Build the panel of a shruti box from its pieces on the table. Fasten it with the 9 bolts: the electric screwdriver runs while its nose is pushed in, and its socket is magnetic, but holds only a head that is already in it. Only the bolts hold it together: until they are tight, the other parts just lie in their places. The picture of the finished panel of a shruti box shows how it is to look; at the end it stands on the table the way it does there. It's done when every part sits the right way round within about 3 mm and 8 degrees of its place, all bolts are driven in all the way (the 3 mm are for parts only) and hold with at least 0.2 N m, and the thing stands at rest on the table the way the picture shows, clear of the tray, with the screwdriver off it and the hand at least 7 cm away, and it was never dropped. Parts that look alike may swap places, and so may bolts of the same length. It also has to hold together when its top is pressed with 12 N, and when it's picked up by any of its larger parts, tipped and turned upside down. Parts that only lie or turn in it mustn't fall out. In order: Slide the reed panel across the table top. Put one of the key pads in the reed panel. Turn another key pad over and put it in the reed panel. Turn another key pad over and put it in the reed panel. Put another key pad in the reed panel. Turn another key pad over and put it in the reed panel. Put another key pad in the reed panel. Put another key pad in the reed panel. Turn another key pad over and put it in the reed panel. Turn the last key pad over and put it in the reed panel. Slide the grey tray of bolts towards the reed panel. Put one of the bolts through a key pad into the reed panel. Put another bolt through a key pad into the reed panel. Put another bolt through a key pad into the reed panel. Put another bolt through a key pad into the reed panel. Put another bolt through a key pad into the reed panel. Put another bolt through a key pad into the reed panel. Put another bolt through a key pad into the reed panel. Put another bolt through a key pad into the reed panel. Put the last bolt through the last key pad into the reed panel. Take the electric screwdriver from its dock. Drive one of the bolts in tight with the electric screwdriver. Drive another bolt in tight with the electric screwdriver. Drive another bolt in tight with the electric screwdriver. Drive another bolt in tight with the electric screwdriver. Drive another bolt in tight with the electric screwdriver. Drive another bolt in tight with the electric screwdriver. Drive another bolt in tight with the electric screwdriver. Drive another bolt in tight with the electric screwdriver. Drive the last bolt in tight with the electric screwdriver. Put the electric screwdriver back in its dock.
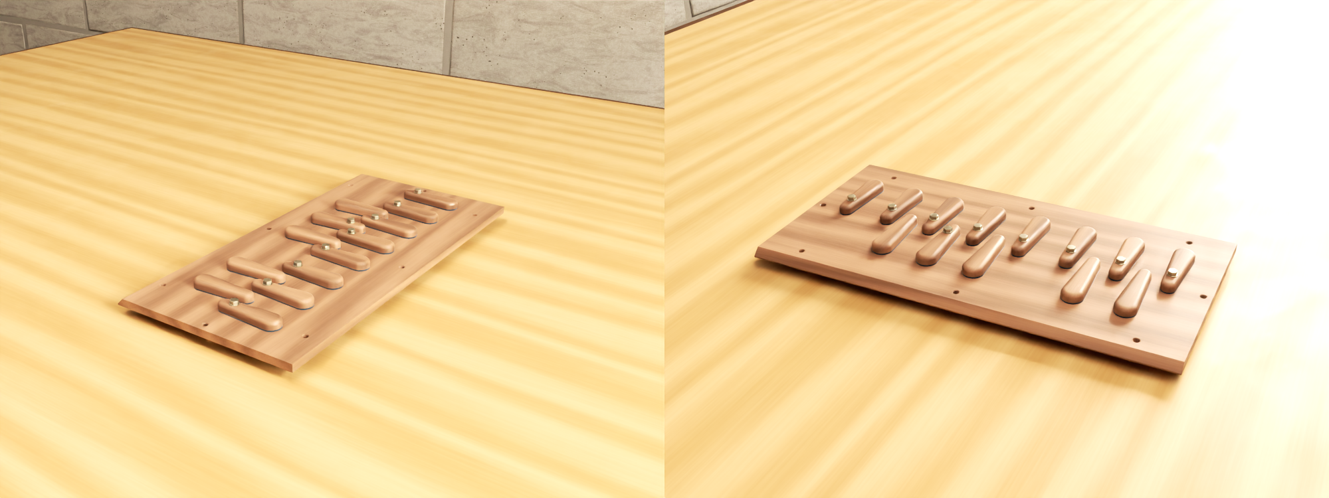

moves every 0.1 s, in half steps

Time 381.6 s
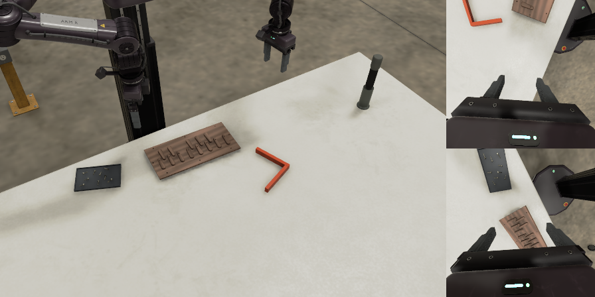C547 R435734503499600503497497600109e370639480 L544726554499600500435500576068e556626620

R448554474521568503500
R439564470528580507460
R434566470528584511460e454522520
R436566469528584517460
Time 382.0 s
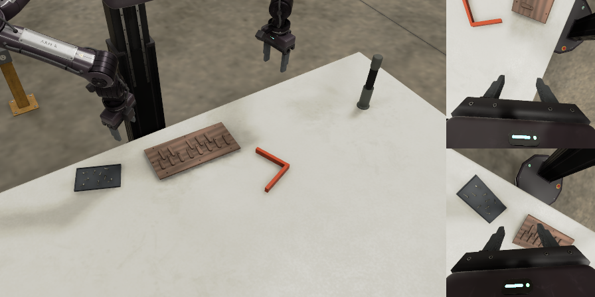C547 R422747497501597522553481583070e357644484 L544726553500600500435500576068e556626620

R438566468530582521460
R437566470531580527460
R437564470531578532463
R440564471528574535500
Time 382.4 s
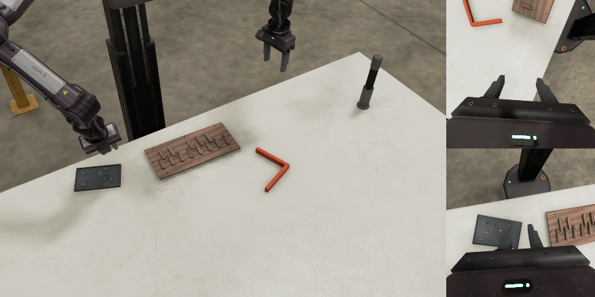C547 R408762489502590544594483530030e357652486 L544726553500600500435500576068e556626620

R446562475525568534500e555546500
R463558482518546524500 Le502500495
R480554490508522512500
R490544498
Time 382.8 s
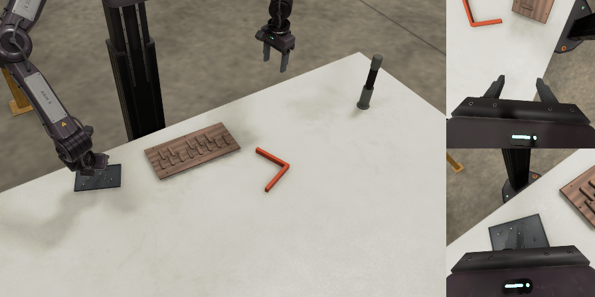C547 R400776485504583556600500492010e368662487 L544726553500600500435500576068e556626620

R496532500498500501500
R498518501
hold
R498500501 L498498501
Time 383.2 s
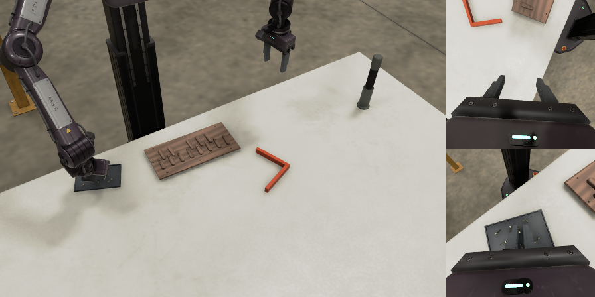C547 R400780485504583556600500492010e371665488 L544726554500600500435500576068e556626620

hold
hold
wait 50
R496500502500502500500
R495502503501506502500
